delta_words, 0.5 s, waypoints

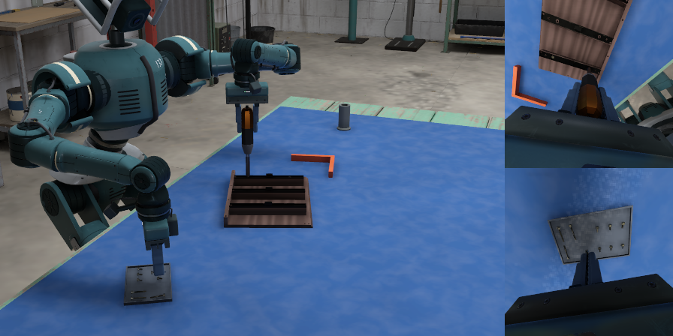R -204 704 1228, 1 100 0, -21 0 98, 2. L -22 571 1747, -1 100 1, -100 -1 -4, 32. Base. Camera 747, -1 37 93, 100 1 0

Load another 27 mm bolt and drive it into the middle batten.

R up 1 tipaway 0 close 2 L down 4 tipaway 0 close 31 B500500500
